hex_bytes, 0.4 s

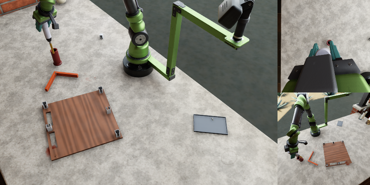R -466 708 1084, -41 85 34, 64 1 77, 39. Camera 970, 0 74 68, 100 0 0

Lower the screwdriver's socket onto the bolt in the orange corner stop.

5186689346B98749C4B0A
